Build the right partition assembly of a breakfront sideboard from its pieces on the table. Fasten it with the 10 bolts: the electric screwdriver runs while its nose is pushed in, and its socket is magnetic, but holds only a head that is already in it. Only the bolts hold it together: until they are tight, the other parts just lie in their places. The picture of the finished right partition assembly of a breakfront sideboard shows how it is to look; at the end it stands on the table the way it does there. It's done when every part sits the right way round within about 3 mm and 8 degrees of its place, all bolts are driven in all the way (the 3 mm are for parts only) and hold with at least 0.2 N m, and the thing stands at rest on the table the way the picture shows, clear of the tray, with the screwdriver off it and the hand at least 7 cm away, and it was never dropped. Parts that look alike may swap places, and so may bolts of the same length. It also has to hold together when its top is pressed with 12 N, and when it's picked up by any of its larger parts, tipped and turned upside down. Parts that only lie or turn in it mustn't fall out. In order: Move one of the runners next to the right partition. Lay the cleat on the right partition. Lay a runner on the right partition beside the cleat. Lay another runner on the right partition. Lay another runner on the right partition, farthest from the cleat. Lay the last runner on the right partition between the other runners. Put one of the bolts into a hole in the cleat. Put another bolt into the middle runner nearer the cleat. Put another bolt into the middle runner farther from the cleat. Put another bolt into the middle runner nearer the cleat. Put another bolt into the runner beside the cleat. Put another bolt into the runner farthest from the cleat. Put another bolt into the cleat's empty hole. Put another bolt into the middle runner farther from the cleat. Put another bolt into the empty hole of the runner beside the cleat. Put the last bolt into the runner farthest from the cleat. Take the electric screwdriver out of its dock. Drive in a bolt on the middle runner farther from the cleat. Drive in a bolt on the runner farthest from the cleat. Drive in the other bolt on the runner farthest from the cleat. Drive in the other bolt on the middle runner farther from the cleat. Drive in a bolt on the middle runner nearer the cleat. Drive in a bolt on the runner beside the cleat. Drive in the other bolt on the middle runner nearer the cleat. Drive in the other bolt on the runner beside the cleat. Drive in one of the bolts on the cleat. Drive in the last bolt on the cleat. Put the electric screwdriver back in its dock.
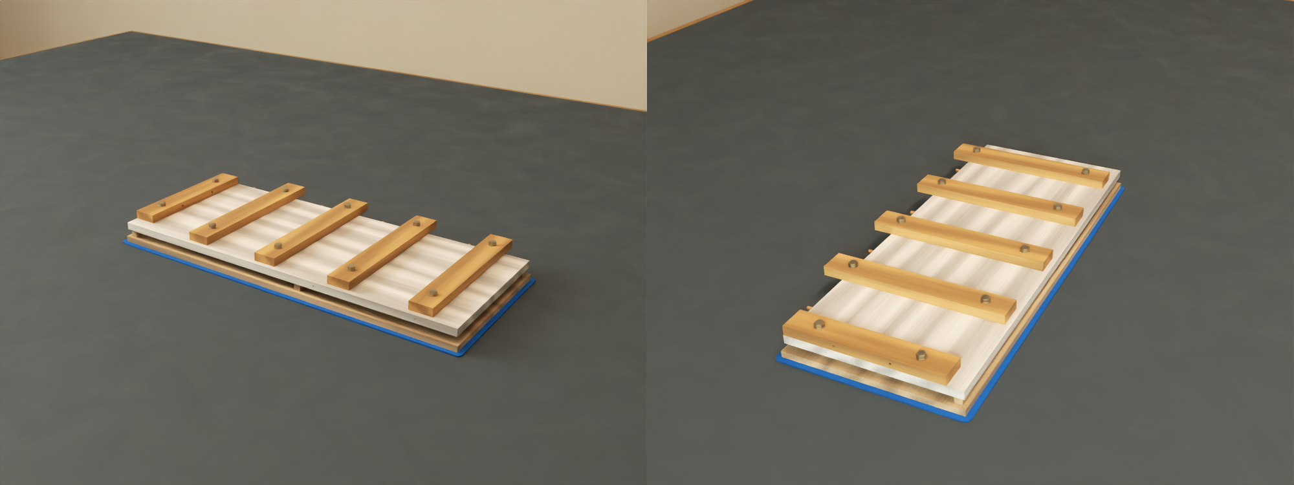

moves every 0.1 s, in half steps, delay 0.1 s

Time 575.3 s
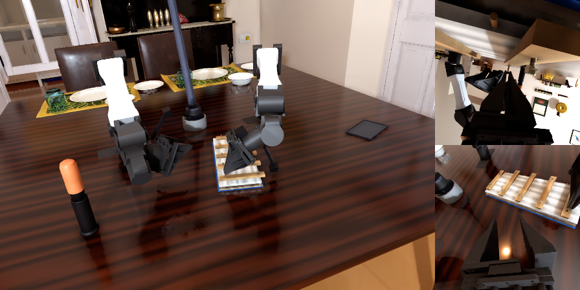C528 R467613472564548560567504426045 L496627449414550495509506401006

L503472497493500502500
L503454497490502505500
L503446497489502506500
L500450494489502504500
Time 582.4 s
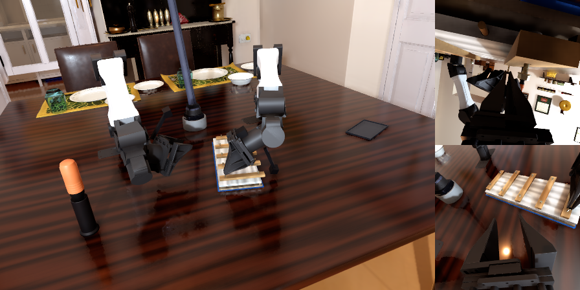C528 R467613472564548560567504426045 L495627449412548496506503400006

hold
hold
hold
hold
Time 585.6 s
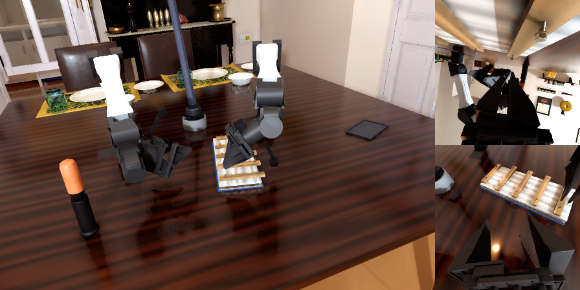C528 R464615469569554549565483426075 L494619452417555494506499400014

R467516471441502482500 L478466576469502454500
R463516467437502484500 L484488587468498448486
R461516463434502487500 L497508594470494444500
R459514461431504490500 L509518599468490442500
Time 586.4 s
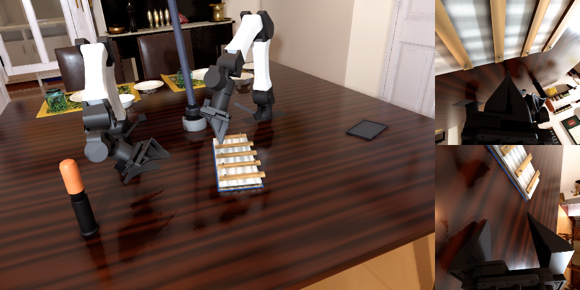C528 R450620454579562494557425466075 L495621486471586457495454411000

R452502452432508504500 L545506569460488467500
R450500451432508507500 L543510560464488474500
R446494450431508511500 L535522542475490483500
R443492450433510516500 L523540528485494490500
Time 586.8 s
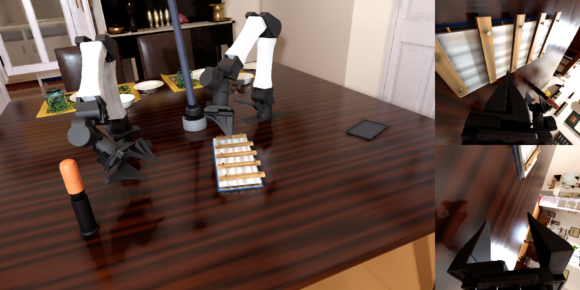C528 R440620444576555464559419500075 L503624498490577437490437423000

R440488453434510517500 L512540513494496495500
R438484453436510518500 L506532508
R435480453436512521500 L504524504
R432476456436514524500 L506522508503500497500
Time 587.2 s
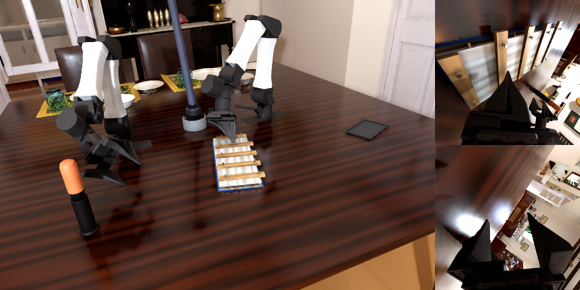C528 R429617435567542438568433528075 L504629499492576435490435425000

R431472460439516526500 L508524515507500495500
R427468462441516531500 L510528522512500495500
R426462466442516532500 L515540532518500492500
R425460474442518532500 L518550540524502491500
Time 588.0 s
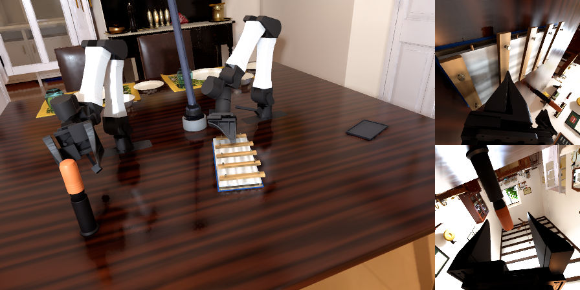C528 R403603421540505409592495540075 L504630499492576436489435425000

R509480414482506511500
R523484416
R527488427
R526494440497500500500
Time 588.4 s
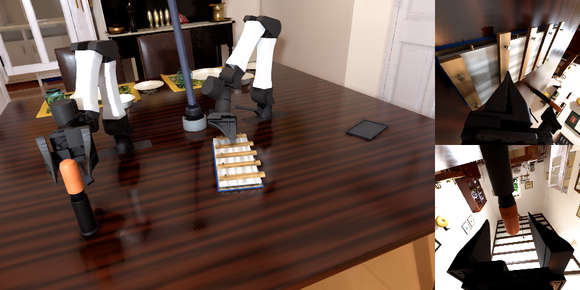C528 R407601407538501407593501538075 L504630499492576436489435425000

R520496453499500499500
R516498464
R510496474
R505496486
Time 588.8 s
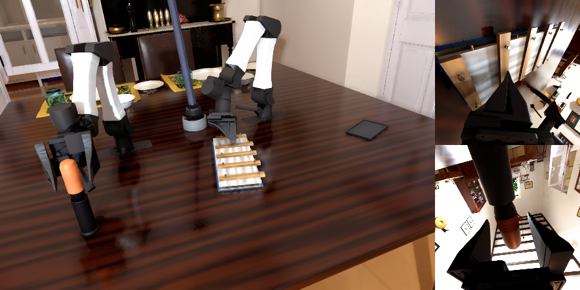C528 R410601401538501408592500538075 L504630499492576436489435425000

hold
hold
hold
hold
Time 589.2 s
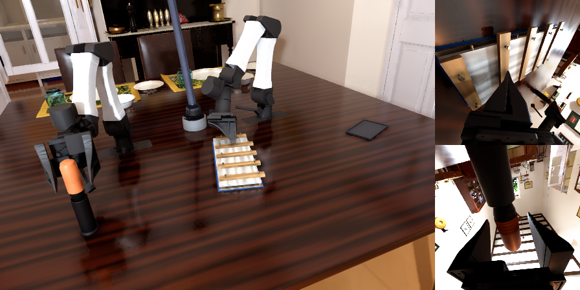C528 R410601400538501408592501538075 L504630499492576436489435425000

hold
hold
hold
hold
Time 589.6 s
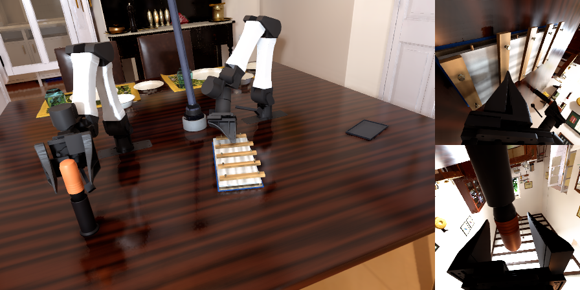C528 R410601400538501408592501538075 L504630499492576436489435425000

hold
hold
hold
hold
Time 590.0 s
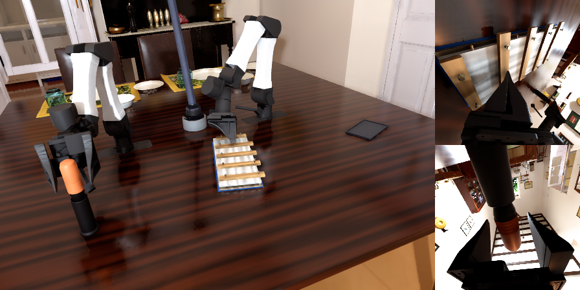C528 R410601400538501408592501538075 L504630499492576436489435425000

hold
hold
hold
hold
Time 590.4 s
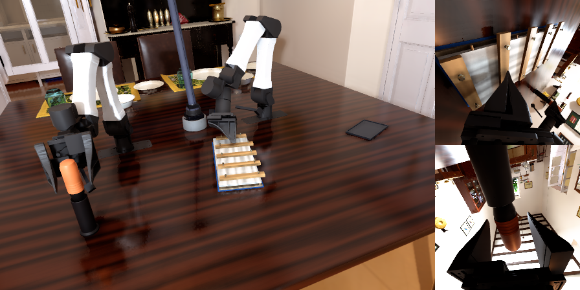C528 R410601400538501408592501538075 L504630499492576436489435425000

hold
hold
hold
hold
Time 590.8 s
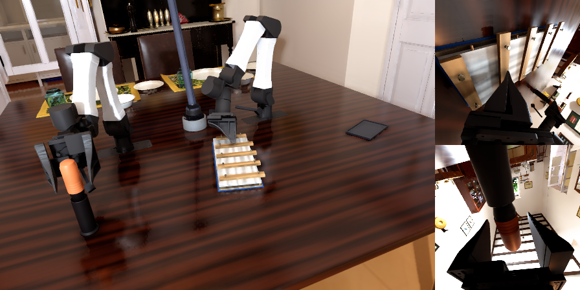C528 R410601400538501408592501538075 L504630499492576436489435425000

hold
hold
hold
hold
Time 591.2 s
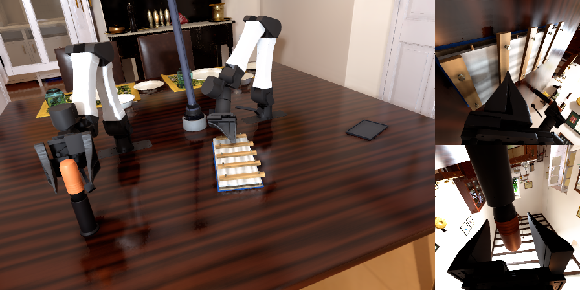C528 R410601400538501408592501538075 L504630499492576436489435425000

hold
hold
hold
hold
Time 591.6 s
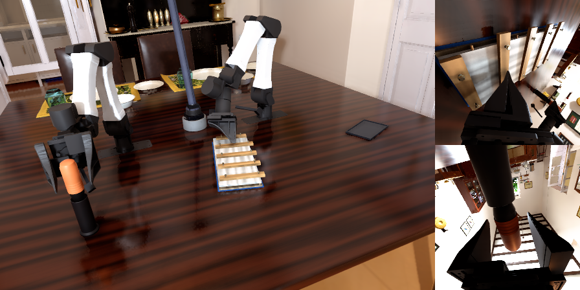C528 R410601400538501408592501538075 L504630499492576436489435425000

hold
hold
hold
hold
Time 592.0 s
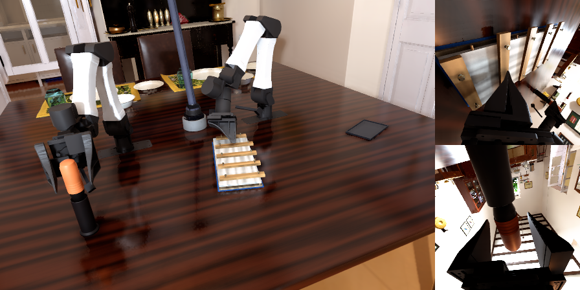C528 R410601400538501408592501538075 L504630499492576436489435425000

hold
hold
hold
hold
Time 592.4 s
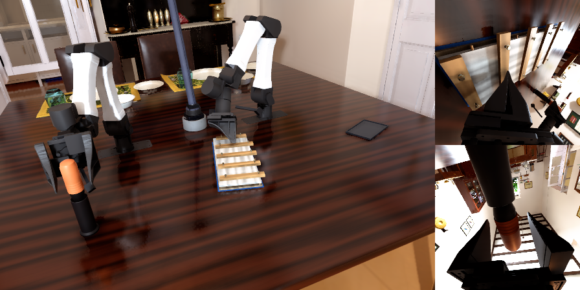C528 R410601400538501408592501538075 L504630499492576436489435425000

hold
hold
hold
hold
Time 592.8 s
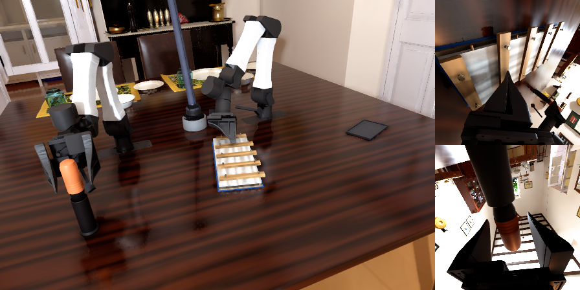C528 R410601400538501408592501538075 L504630499492576436489435425000

hold
hold
hold
hold
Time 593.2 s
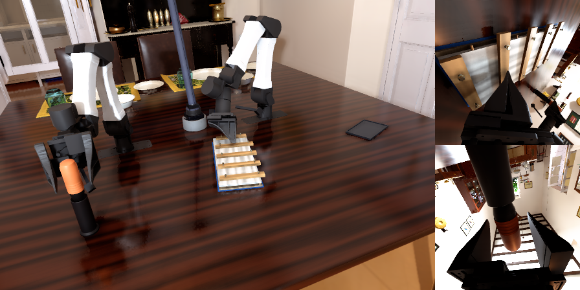C528 R410601400538500408592501538075 L504630499492576436489435425000

hold
hold
hold
hold
hold
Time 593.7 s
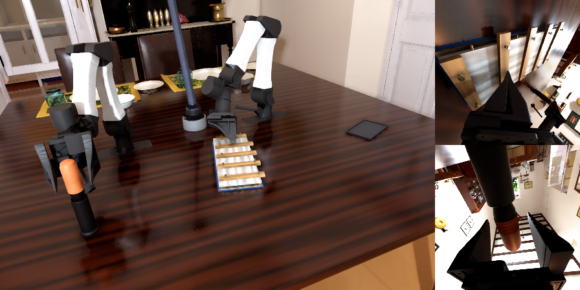C528 R410601400538500408592501538075 L504630499492576436489435425000

hold
hold
hold
hold
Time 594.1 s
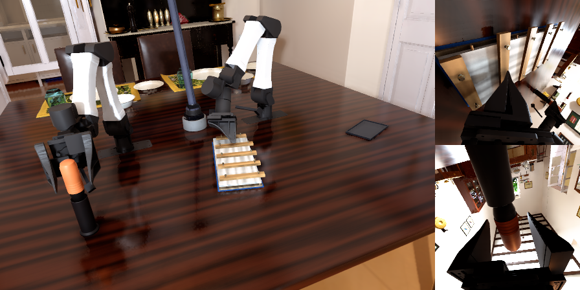C528 R410601400538500408592501538075 L504630499492576436489435425000

hold
hold
hold
hold
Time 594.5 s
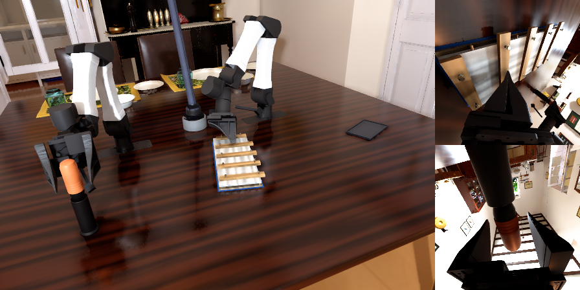C528 R410601400538500408592501538075 L504630499492576436489435425000

hold
hold
hold
hold
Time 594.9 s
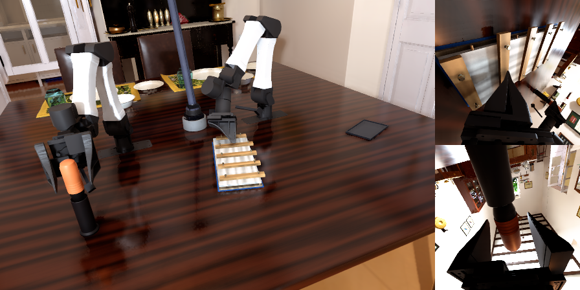C528 R410601400538500408592501538075 L504630499492576436489435425000

hold
hold
hold
hold
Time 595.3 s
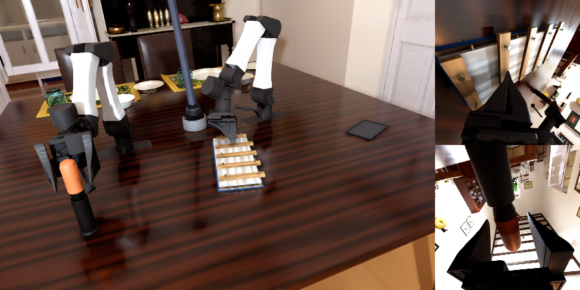C528 R410601400538500408592501538075 L504630499492576436489435425000

hold
hold
hold
hold
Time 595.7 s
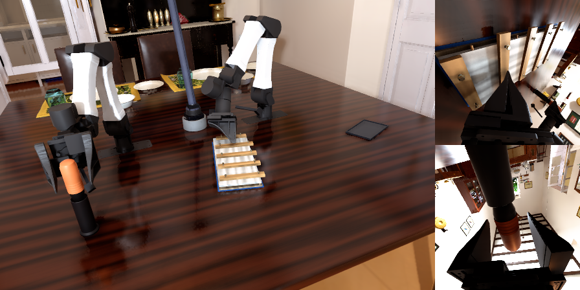C528 R410601400538500408592501538075 L504630499492576436489435425000

hold
hold
hold
hold
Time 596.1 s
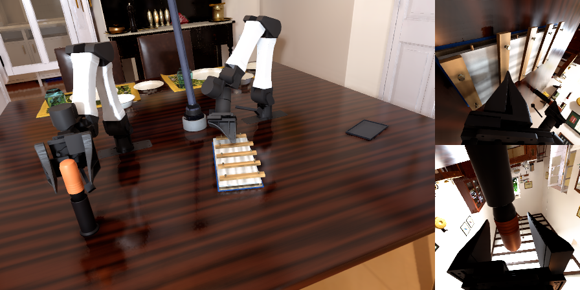C528 R410601400538500408592501538075 L504630499492576436489435425000

hold
hold
hold
hold
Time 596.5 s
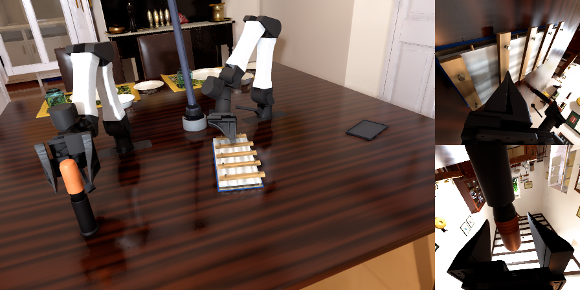C528 R410601400538500408592501538075 L504630499492576436489435425000

hold
hold
hold
hold
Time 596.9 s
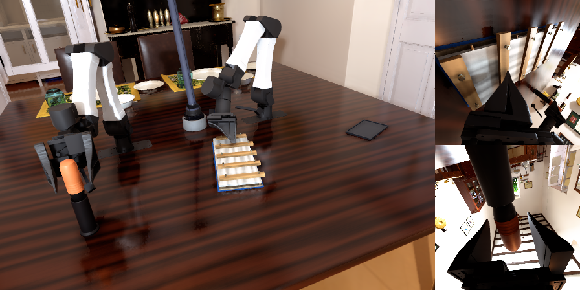C528 R410601400538500408592501538075 L504630499492576436489435425000

hold
hold
hold
hold
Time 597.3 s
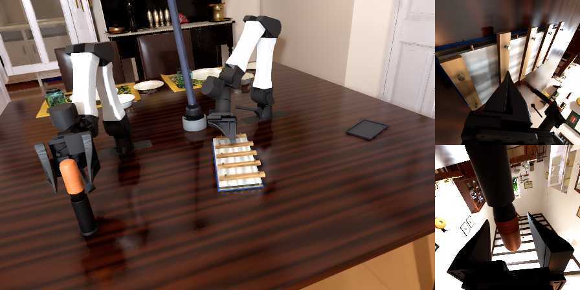C528 R410601400538500408592501538075 L504630499492576436489435425000

hold
hold
hold
hold
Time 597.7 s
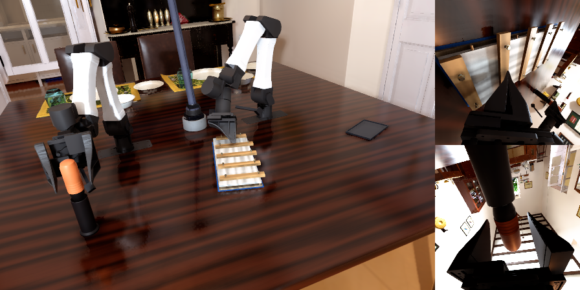C528 R410601400538500408592501538075 L504630499492576436489435425000

hold
hold
hold
hold
hold
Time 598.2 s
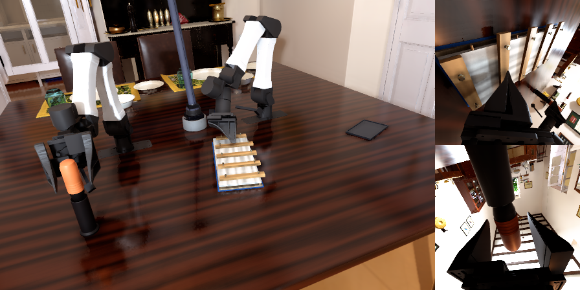C528 R410601400538500408592501538075 L504630499492576436489435425000

hold
hold
hold
hold
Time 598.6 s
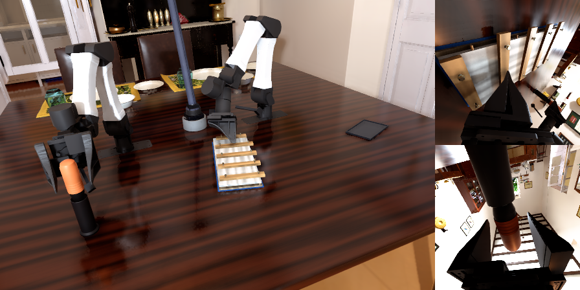C528 R410601400538500408592501538075 L504630499492576436489435425000

hold
hold
hold
hold
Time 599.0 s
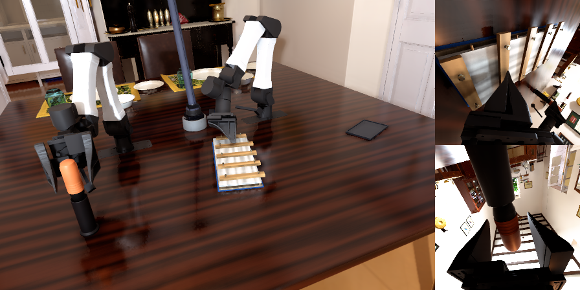C528 R410601400538500408592501538075 L504630499492576436489435425000

hold
hold
hold
hold
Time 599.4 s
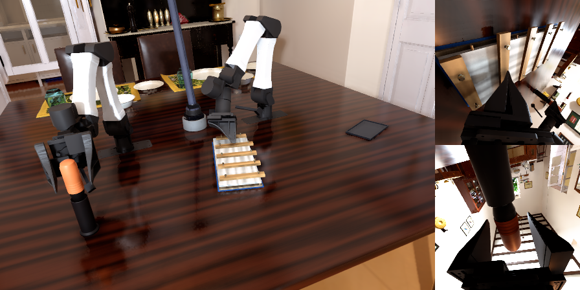C528 R410601400538500408592501538075 L504630499492576436489435425000

hold
hold
hold
hold
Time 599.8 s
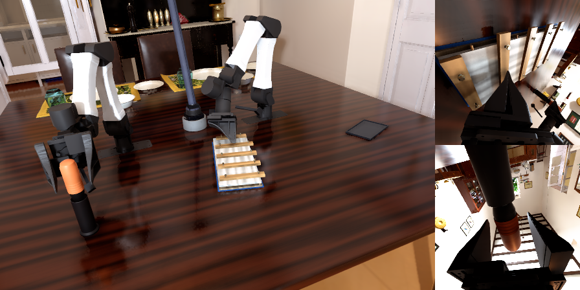C528 R410601400538500408592501538075 L504630499492576436489435425000

hold
hold
hold
hold
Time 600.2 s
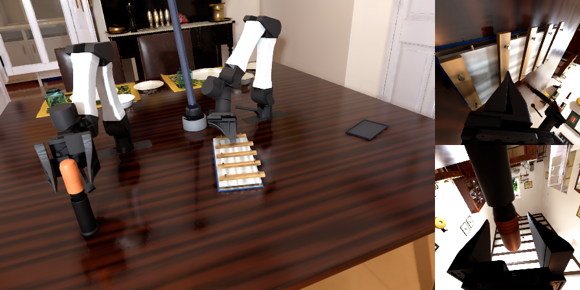C528 R410601400538500408592501538075 L504630499492576436489435425000

hold
hold
hold
hold
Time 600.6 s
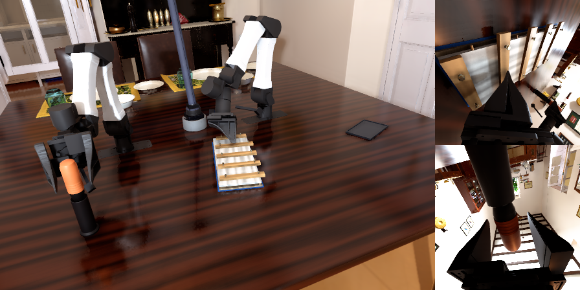C528 R410601400538500408592501538075 L504630499492576436489435425000

R500498494499502499460
R500498494499502499460
R500498494500502500460
R501500496500502500460
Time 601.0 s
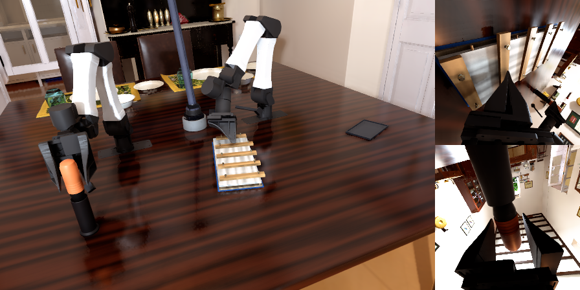C528 R410601400538500408592500538037 L504630499492576436489435425000

R500500494500502500490
R500500494500502500490
R500500494500502500490
hold
